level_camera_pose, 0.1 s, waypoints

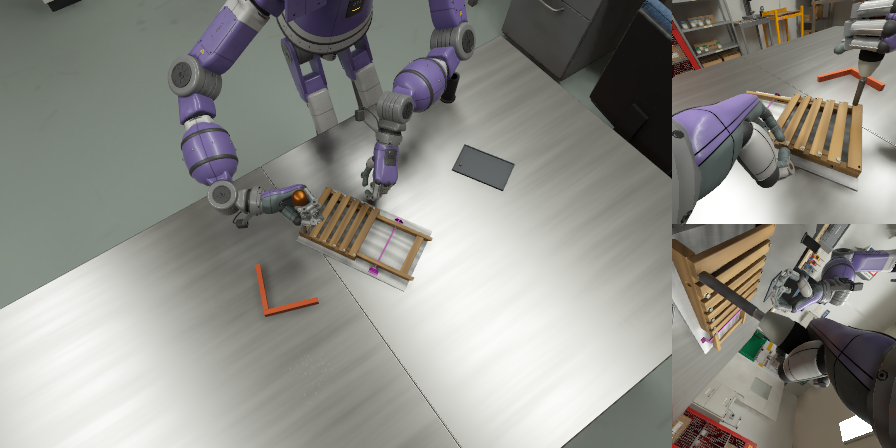R -63 934 475, 74 4 -67, 66 5 75, 0, tips 36 65 102, 20 37 70, 6 35 70, -9 32 64. L 44 1040 623, -42 90 -12, -24 2 97, 3, tips 17 -34 106, 18 -61 108, 6 -44 74, -10 -41 66. Base. Camera 1100, -3 89 45, 100 3 0
R484733369574504433566505575000t500500500i500500500m500500500r500500500 L511760406458590488476502597003t500500500i500500500m500500500r500500500 B500500500

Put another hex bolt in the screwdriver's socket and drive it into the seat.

R485734368574506433566505575000t498506496i501509485m500510487r499512490 L513758408457588482473507596002i500501500
